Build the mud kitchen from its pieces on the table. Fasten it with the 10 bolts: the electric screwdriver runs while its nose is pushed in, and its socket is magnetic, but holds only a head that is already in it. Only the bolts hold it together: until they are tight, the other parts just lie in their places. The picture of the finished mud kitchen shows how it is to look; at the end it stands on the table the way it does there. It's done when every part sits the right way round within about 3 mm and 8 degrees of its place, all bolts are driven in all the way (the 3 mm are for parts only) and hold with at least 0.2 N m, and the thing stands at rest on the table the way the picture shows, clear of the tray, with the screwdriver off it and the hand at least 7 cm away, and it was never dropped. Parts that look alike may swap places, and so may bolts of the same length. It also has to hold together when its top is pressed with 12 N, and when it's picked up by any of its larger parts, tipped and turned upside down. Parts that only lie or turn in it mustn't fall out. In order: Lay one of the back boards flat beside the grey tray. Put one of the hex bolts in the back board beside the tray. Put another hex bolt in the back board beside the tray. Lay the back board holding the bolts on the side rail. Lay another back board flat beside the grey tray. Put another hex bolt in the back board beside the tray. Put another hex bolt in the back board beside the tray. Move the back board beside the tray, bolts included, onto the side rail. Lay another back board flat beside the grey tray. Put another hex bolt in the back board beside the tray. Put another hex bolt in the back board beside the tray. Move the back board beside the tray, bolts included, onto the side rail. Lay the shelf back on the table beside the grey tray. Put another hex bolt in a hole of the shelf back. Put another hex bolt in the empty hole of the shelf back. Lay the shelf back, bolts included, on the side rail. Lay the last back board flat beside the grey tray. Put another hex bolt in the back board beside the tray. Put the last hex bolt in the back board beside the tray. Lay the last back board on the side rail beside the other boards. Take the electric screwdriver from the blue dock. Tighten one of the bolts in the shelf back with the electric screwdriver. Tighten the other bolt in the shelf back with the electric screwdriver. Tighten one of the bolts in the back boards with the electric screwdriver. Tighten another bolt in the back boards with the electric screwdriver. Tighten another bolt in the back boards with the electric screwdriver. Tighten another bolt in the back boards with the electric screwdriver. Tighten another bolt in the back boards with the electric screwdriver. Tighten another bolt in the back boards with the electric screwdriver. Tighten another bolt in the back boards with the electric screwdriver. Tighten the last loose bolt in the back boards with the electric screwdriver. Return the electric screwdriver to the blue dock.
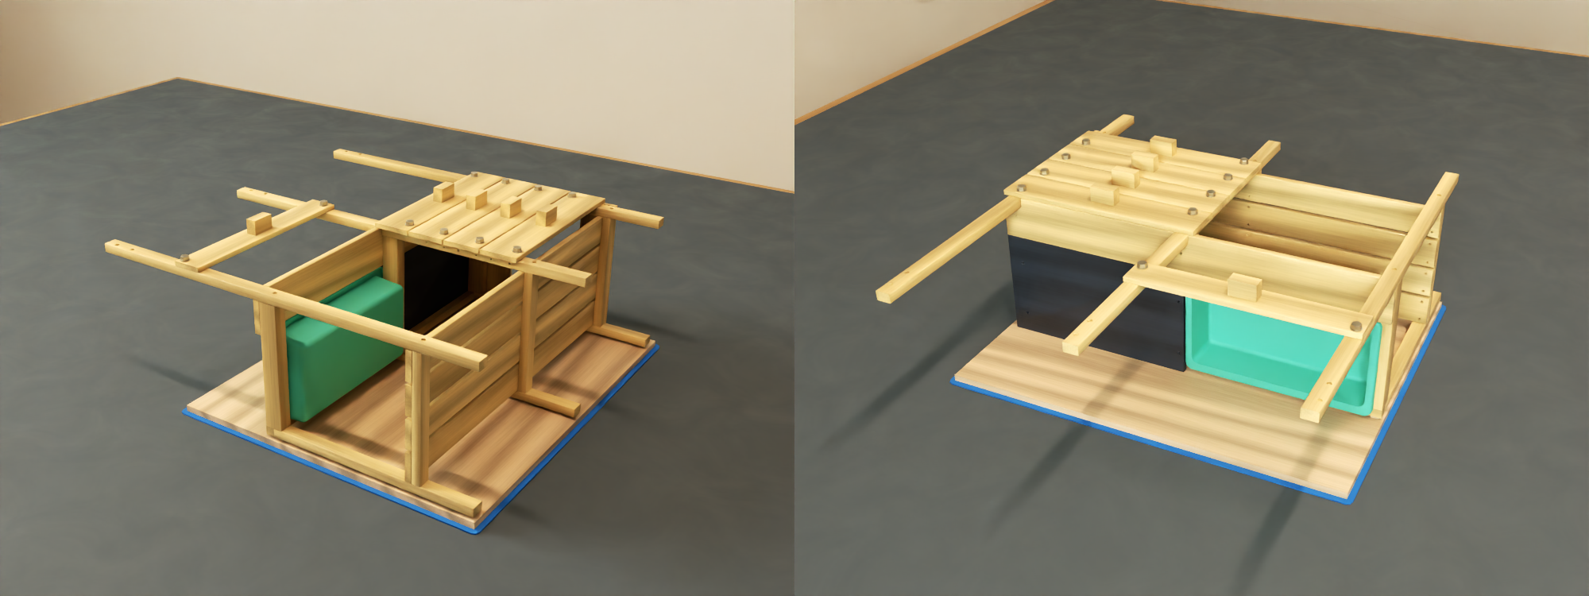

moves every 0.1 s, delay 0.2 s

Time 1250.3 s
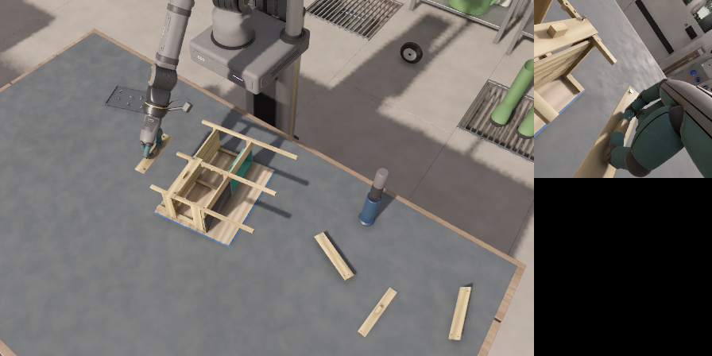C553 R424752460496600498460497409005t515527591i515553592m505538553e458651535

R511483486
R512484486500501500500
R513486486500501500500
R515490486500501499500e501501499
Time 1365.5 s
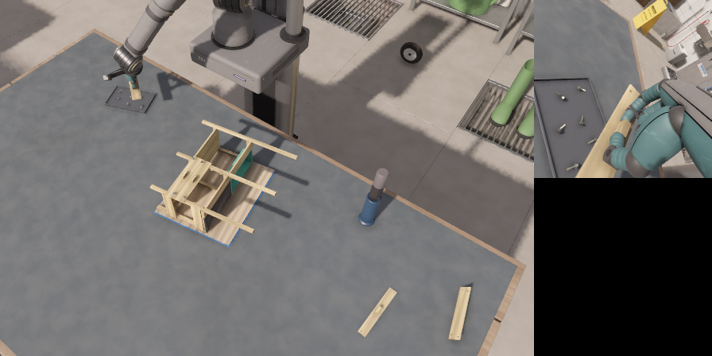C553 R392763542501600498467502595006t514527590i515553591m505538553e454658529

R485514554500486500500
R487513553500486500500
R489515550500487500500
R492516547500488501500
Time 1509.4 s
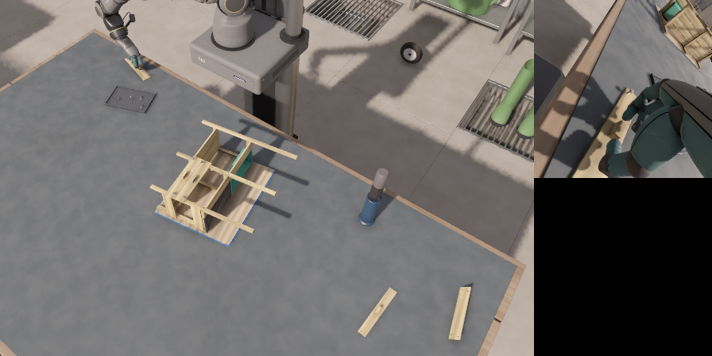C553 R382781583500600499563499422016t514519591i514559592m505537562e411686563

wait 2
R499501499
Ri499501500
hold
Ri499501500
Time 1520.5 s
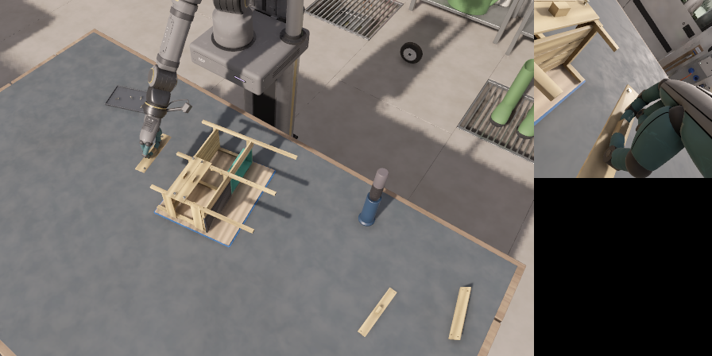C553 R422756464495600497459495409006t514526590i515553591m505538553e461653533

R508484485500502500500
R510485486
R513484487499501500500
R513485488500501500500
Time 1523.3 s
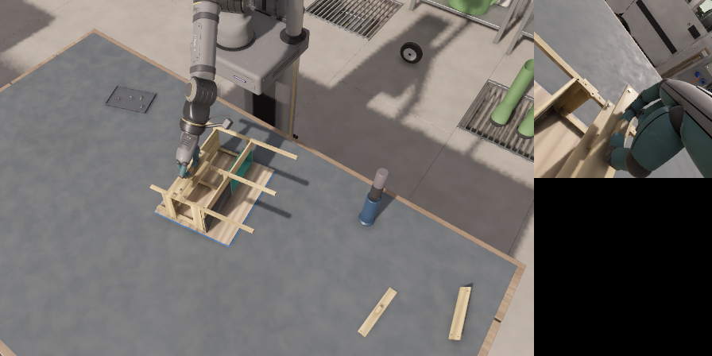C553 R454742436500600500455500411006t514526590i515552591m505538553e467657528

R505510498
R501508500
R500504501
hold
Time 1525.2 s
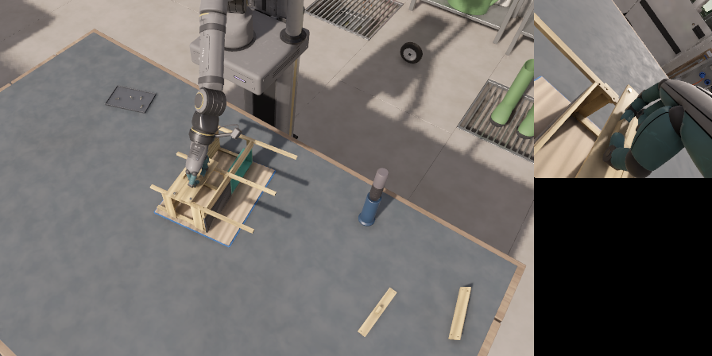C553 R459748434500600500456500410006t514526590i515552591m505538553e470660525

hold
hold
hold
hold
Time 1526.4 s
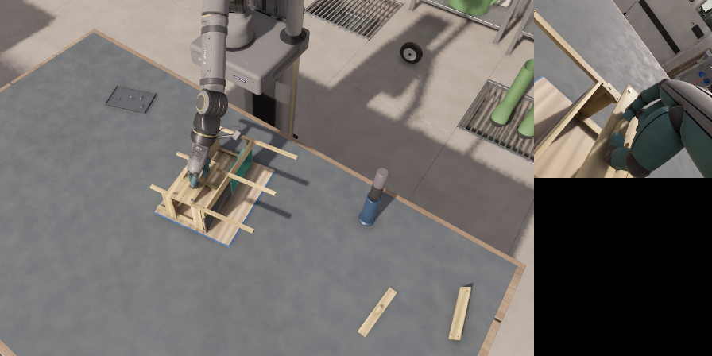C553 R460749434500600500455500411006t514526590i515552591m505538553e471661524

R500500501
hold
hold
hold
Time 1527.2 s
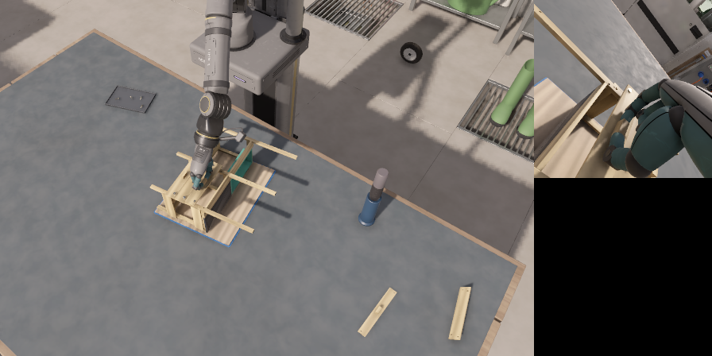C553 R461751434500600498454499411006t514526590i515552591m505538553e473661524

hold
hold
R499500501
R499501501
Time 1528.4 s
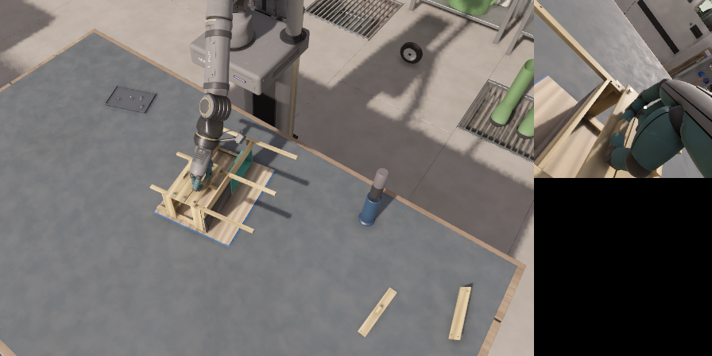C553 R461752434500600498454499411006t514526590i515552591m505538553e473662523

hold
hold
R499499501
hold
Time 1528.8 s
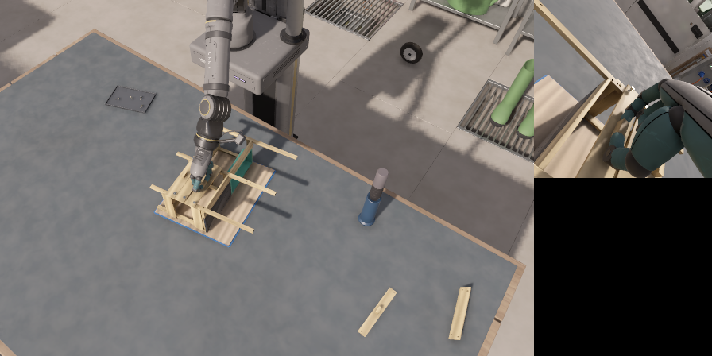C553 R461753433500600498454499411006t514526590i515552591m505538553e473662523

R498499502
R498500502
R498500502
R498499501
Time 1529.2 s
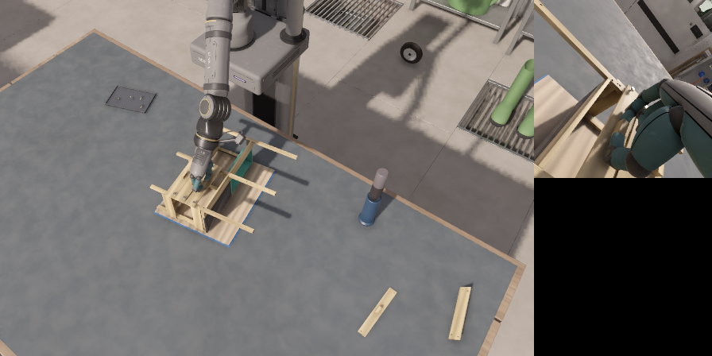C553 R461753434500600498455499411006t514526590i515552591m505538553e473662523

hold
R498499501
Rt501505498
hold
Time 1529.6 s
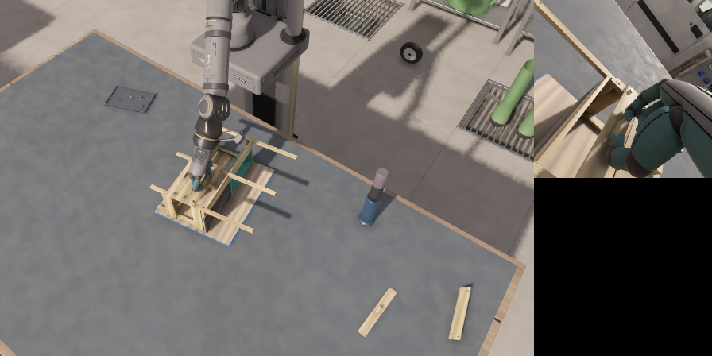C553 R461753434500600498454499411006t515527590i515552591m505538553e473662523

hold
hold
hold
hold
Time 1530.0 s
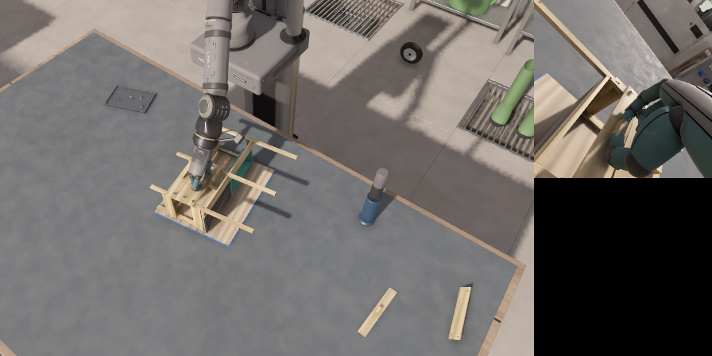C553 R460753434500600498455499411006t515527590i515552591m505538553e473662523

hold
hold
hold
hold
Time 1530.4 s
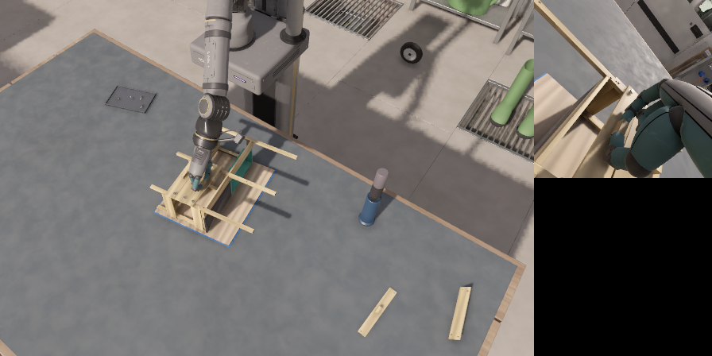C553 R460753434500600498455499411006t515527590i515552591m505538553e473662523

hold
hold
R499499500
R499498500
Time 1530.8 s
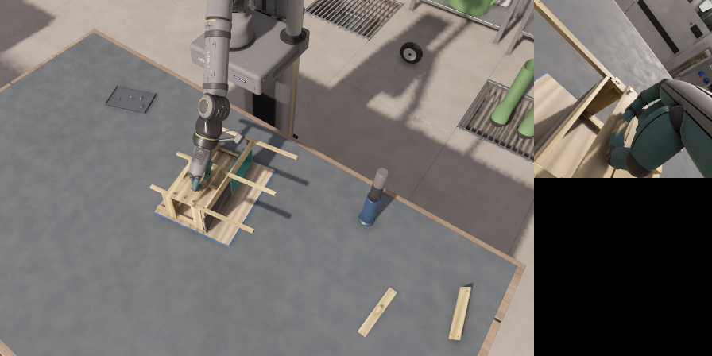C553 R460753434500600498454499411006t515527590i515552591m505538553e473662523

hold
R499498500
hold
Rt500506498
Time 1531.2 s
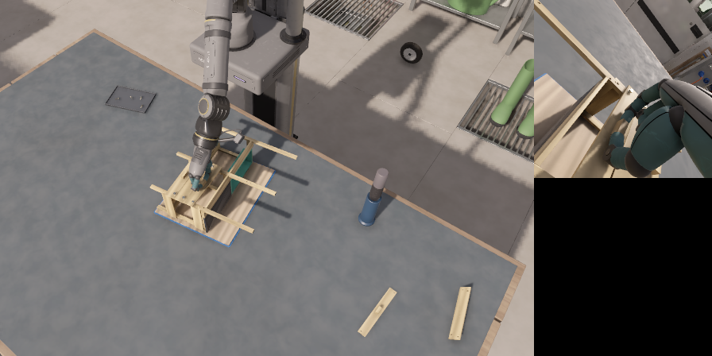C553 R460753434500600498454499411006t515527590i515552591m505538553e473662523

hold
hold
hold
Ri501495498
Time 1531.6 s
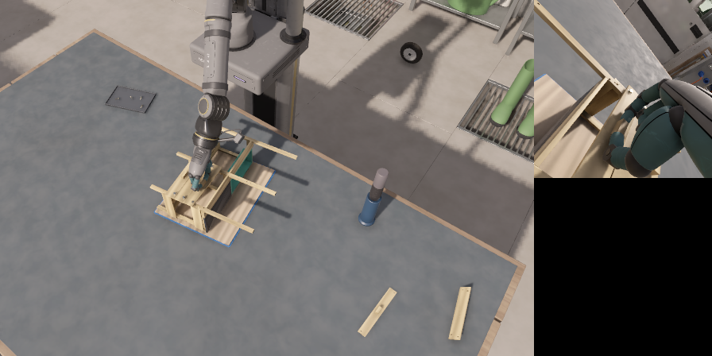C553 R460752434500600498454499411005t515527590i515552591m505538553e473662523

hold
hold
hold
hold
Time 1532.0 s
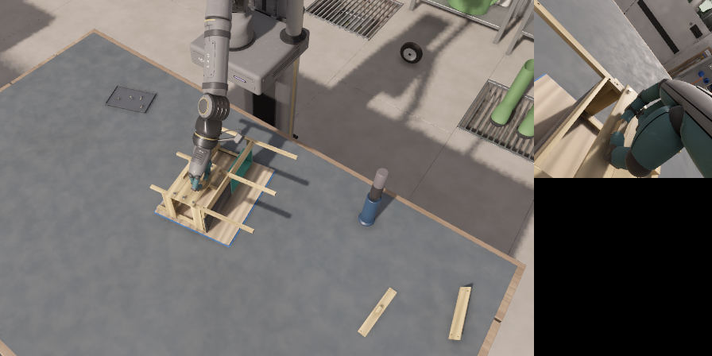C553 R460752434500600498454499411005t515527590i516552591m505538553e473662523

R499500501501499500500
R499500501501498500500
R498500501500497500500
R498500502500497499500
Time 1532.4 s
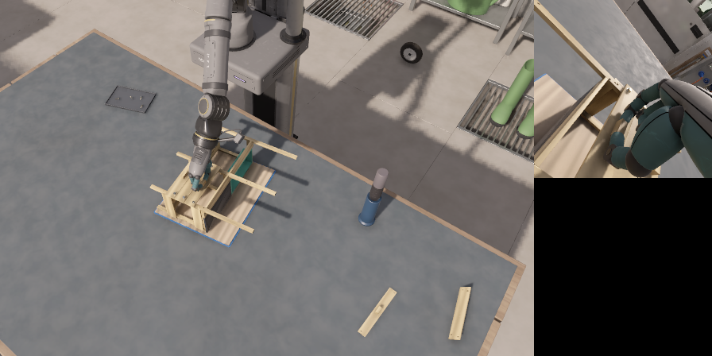C553 R460752434500600499455499411005t515527590i516552591m505538553e472662523

R498500502
R498501502i500495498
hold
R499502501
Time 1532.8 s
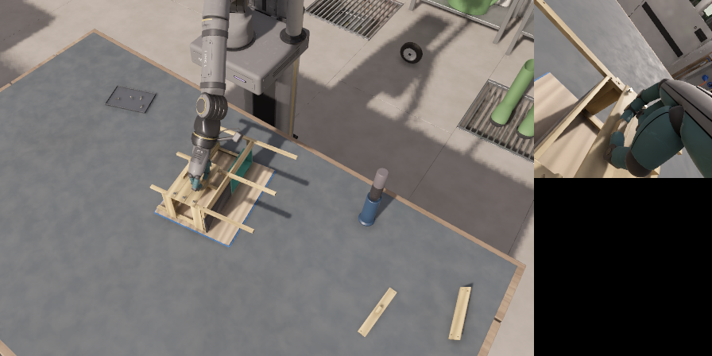C553 R460753434500600499458499409005t515528590i516552591m505538553e471661523

hold
R498502501
hold
R499501501
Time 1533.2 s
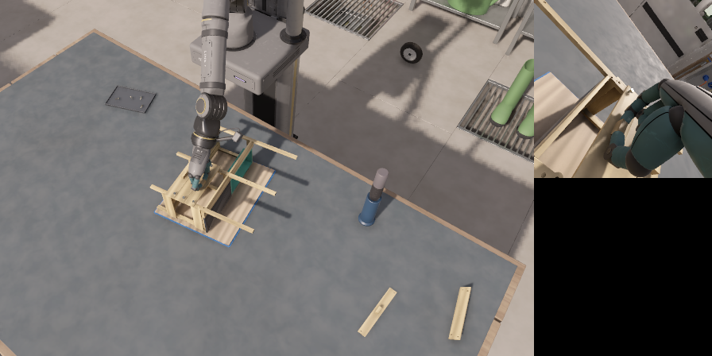C553 R460753434500600499458500409004t515528590i515552591m505538553e471662523

R499501501
Ri501495498
R499501500
R499500500
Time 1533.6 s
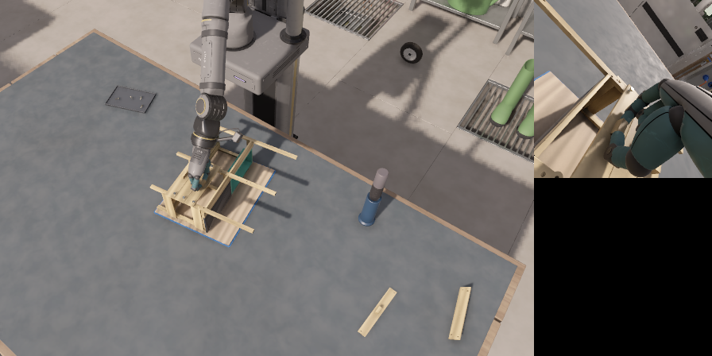C553 R460753435500600499458500409004t515528590i515552591m505538553e471662523

hold
R498500500
hold
R499501500
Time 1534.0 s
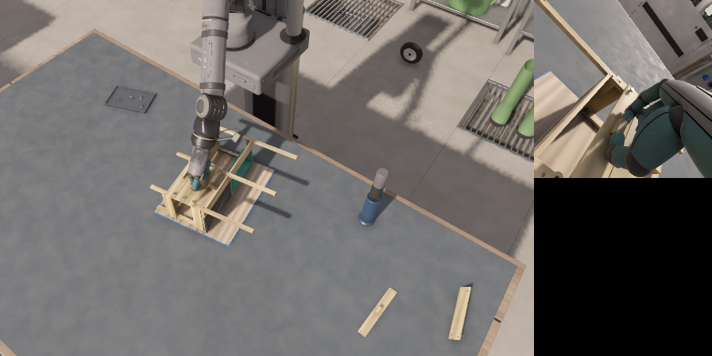C553 R460753434500600499458500409004t515528590i515551591m505538553e471662523

hold
hold
hold
hold
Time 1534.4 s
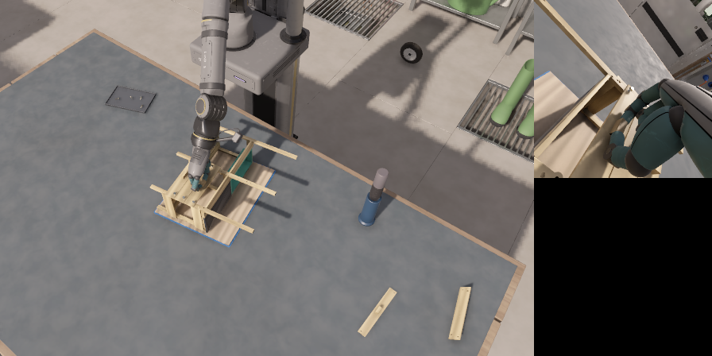C553 R460753434500600499458500409004t515528590i515551591m505538553e471662523

hold
hold
hold
hold
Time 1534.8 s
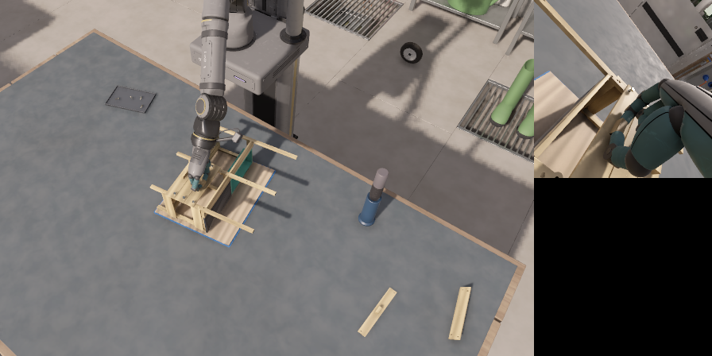C553 R460753434500600499458500409004t515528590i515551591m505538553e471662523

hold
hold
hold
hold
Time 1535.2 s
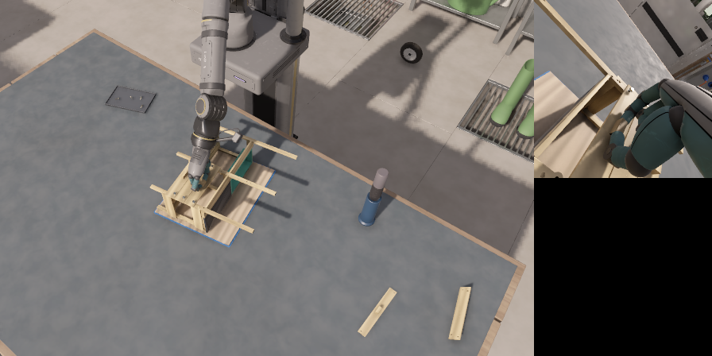C553 R460753434500600499458500409004t515528590i515551591m505538553e471662523

hold
hold
Rt500504498
Rt500502499i500498499
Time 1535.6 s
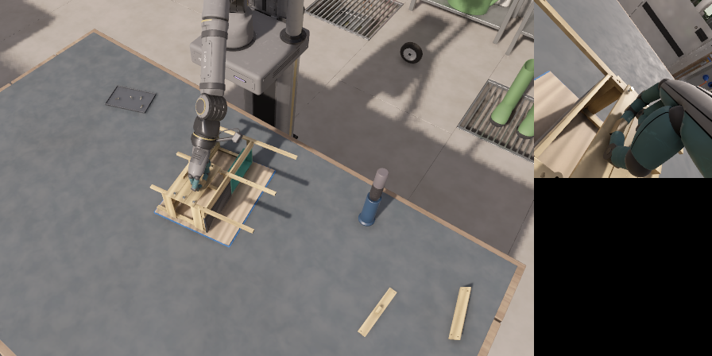C553 R460753434500600499458500409004t515528590i515551591m505538553e471662523

Rt500499500i500501500
Rt500499500
Rt500498500i500503500
R500499501t500497500i500503500
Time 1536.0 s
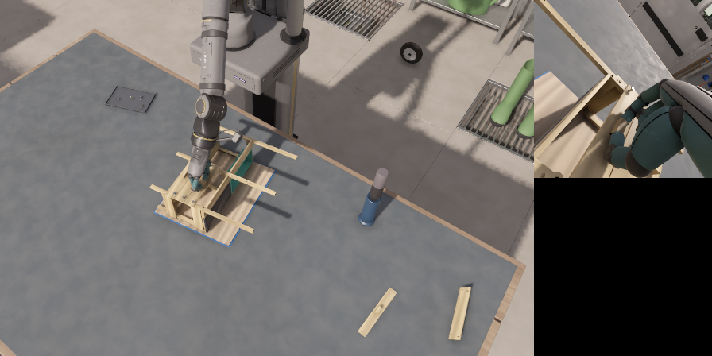C553 R460753434500600499458500409005t515527590i515551591m505538553e471662523

Rt500497500i500503500m500500501
Rm500499504
R499499500t499497500i499502500m500500505
Rt500497500i499503500m500500505
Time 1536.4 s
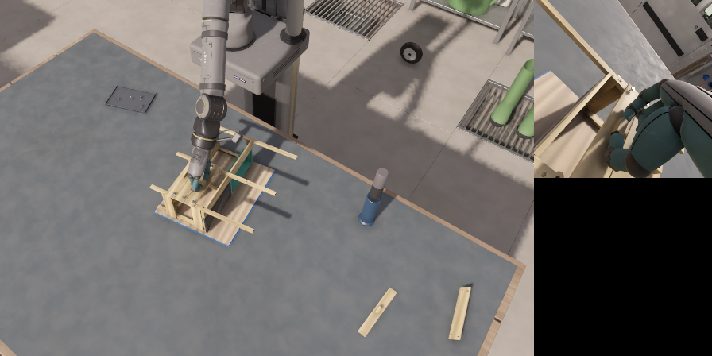C553 R460754435500600499458500409009t515525590i515554591m505538553e471662523

R500498499m500500505
Rt500496500i500503500m500499504
R500497500i500502500m500499503
R499496501
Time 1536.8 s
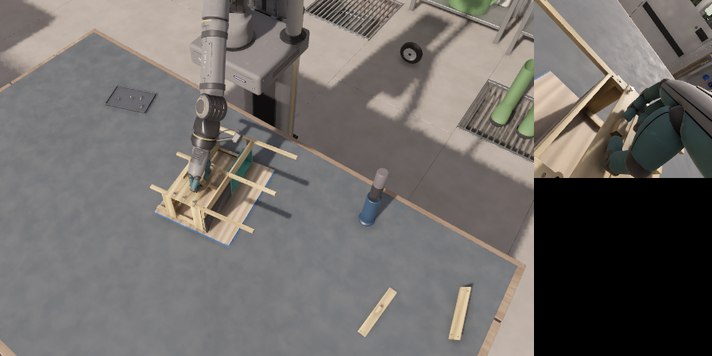C553 R460753434500600499458500409013t514522590i514557591m505538558e471662523

R498494501m500500501
R498491500
R499488501
R500482504
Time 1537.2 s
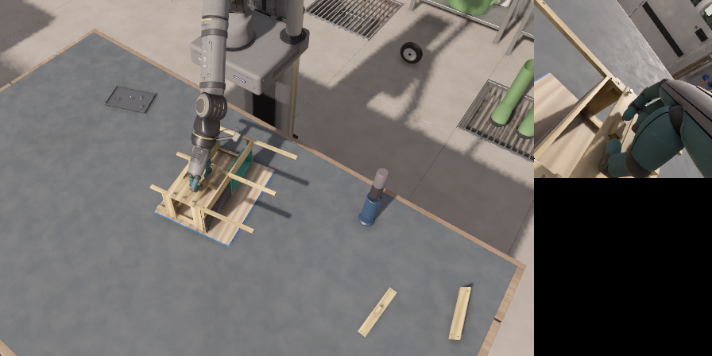C553 R460752434500600499458500409016t514519590i514559591m505536562e471661524

R501477509
R501471515
R501468519
R501471518
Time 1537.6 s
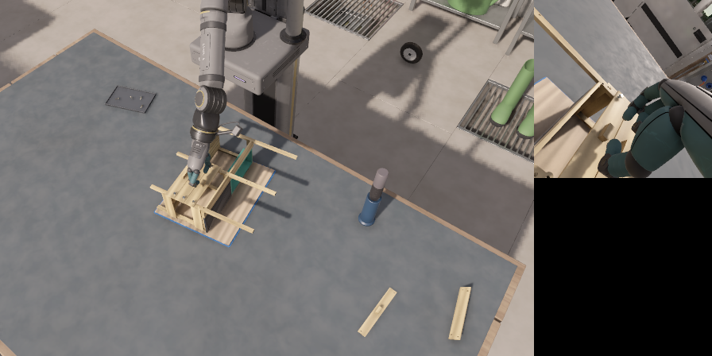C553 R460746435500600499458499409017t514519590i514559591m505537562e470658526

R502478515
R502488509
hold
hold
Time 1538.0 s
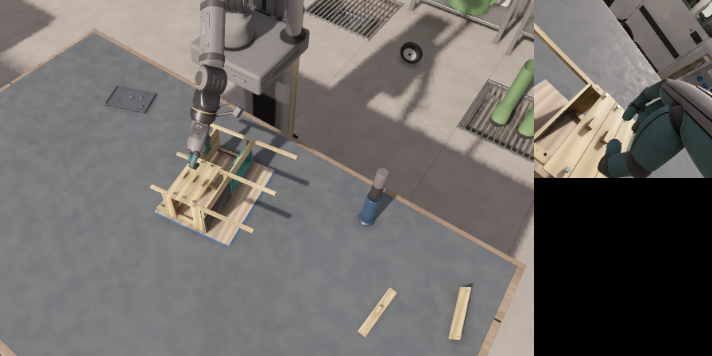C553 R461736442500600499458499409017t514519590i514559591m505537562e470650534

hold
R499499501
hold
hold
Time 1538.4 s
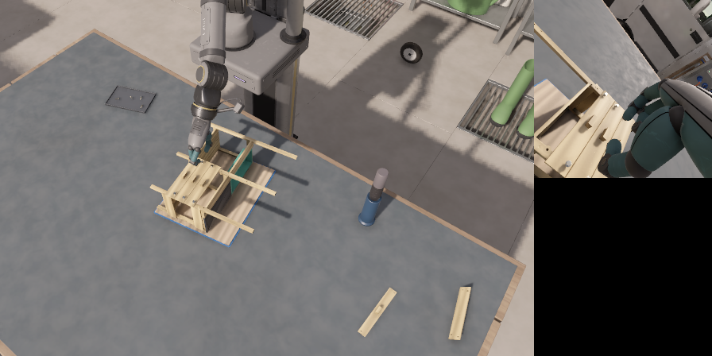C553 R461735443500600499458500409017t514519590i514559591m505537562e470650535

hold
R499500500
hold
hold
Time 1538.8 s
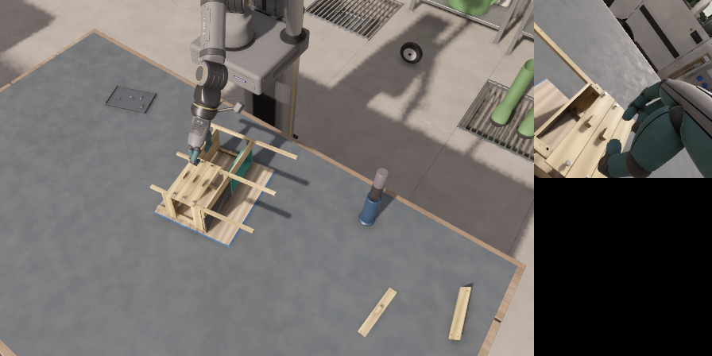C553 R461735443501600499458500409017t514519590i514559591m505537562e470649536

hold
hold
hold
hold
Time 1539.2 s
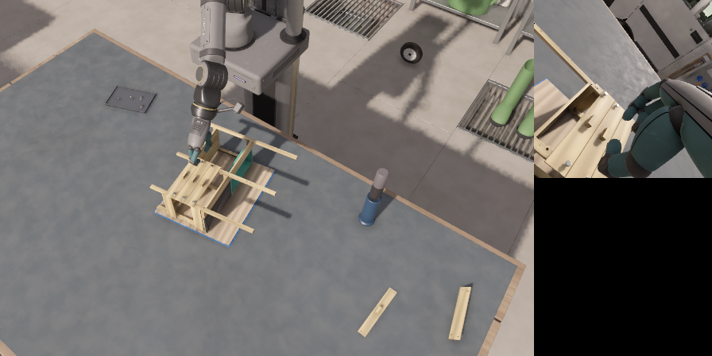C553 R461735443501600499458500409017t514519590i514559591m505537562e470650535

hold
hold
hold
hold
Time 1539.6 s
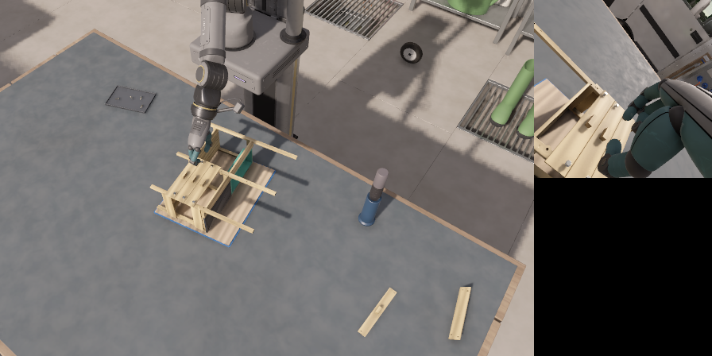C553 R461735443501600499458500409017t514519590i514559591m505537562e470650535

hold
hold
hold
hold
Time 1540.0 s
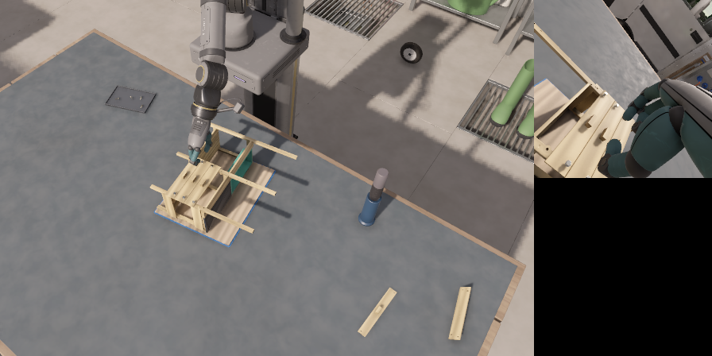C553 R461735443501600499458500409017t514519590i514559591m505537562e470650535

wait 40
B502505500
B504514499
B507523499
B509531499
B512540499
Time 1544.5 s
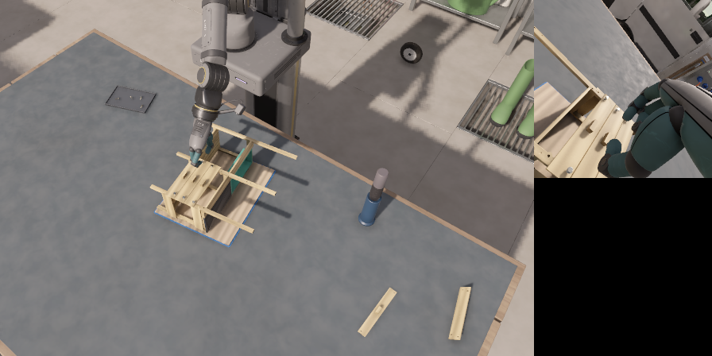C553 R463735440501600499458499409017t514519590i514559591m505537562e471649533

B514547498
B517553498
B518559497
B519563497
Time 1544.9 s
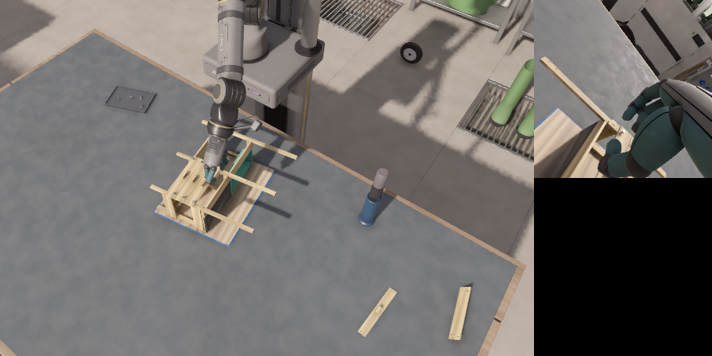C553 R474735426501600499457500410017t514519590i514559591m505537562e482649521

B520566497
B521568497
B521568497
B520567497
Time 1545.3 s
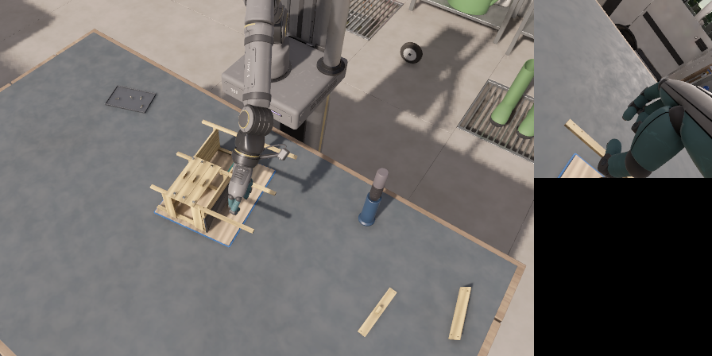C553 R491735404501600499457500410017t514519590i514559591m505537562e498650499

B520565498
B519561498
B517556498
B515551498
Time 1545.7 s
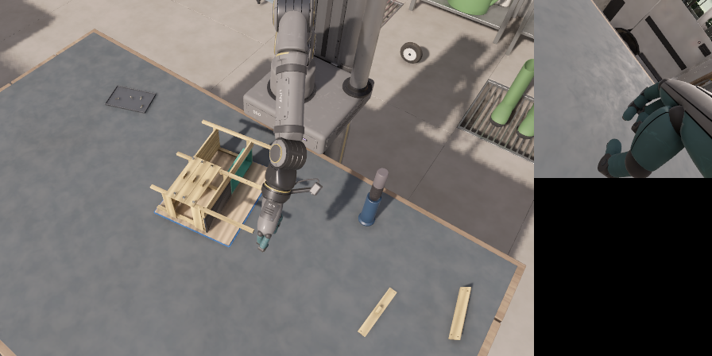C553 R508735381500600499456500410017t514519590i514559591m505537562e516650476

B513544498
B511536498
B509528499
B506519499
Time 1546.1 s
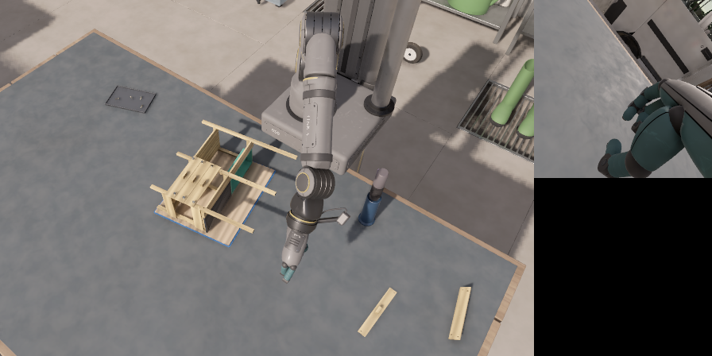C553 R520735364500600499455500411017t514519590i514559591m505537562e530649458

B503510499
hold
hold
hold
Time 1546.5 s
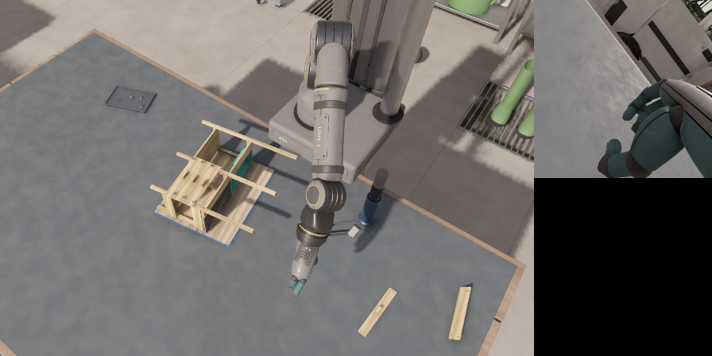C553 R524735358500600499455500411017t514519590i514559591m505537562e535649451

hold
hold
hold
hold
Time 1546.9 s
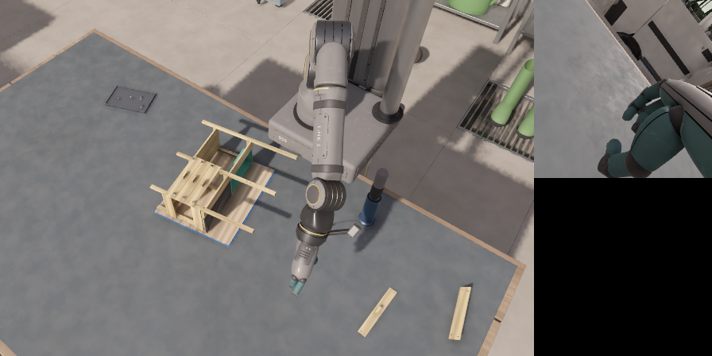C553 R524735358500600499455500411017t514519590i514559591m505537562e536650451

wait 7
R502503499
R507507497501501500500
R517514495501503500500
R528521494502505499500
R538525497501506500500
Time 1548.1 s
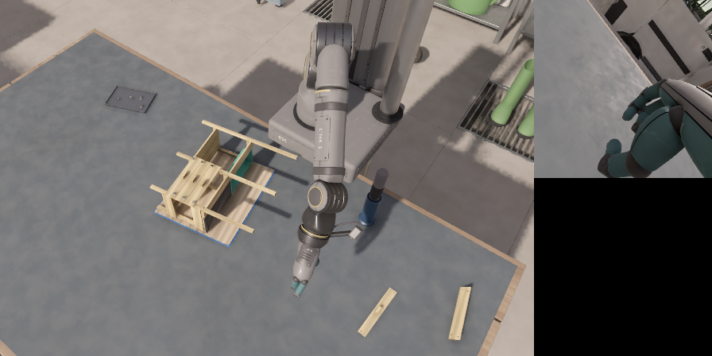C553 R526737358501600500454500411017t514519590i514559591m505537562e536650450

R544525503501507500500
R546523509500507500500
R545522513500506500500
R542521515500506500500
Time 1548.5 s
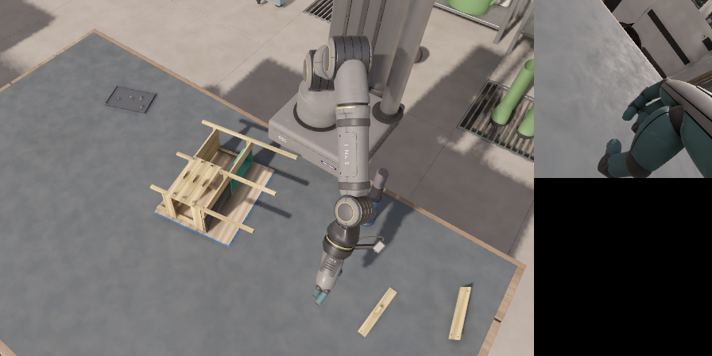C553 R540745357501600502447502415017t514519590i514559591m505537562e544654445

R539520515500506501500
R538517518499506500500
R538514522499505500500
R533510523499504500500
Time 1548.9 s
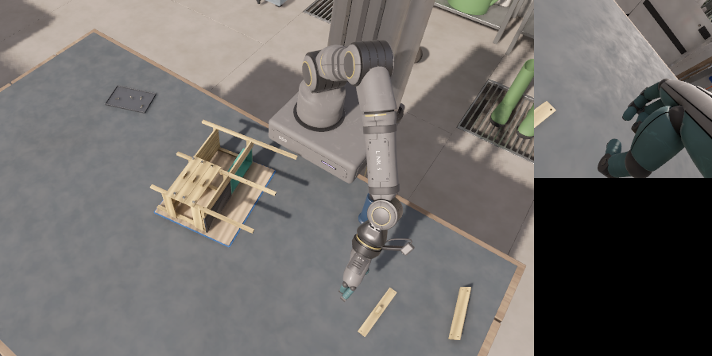C553 R555753363500600502441501419017t514519590i514559591m505537562e555657444

R526507520499503500500
R515504513
R507501506
R501500502
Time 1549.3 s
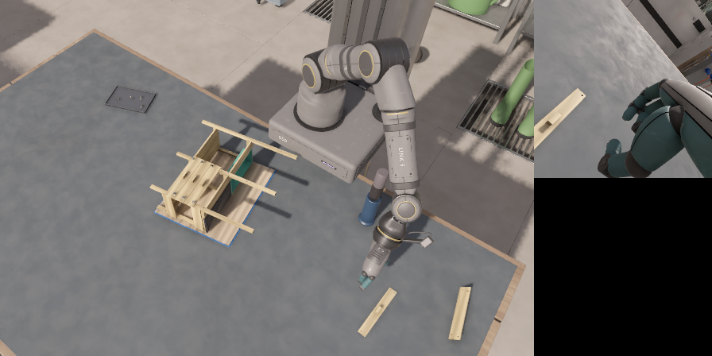C553 R567757371501600500437500422017t514519590i514559591m505537562e563658447

hold
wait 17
R500502498
R502508494
R505518488
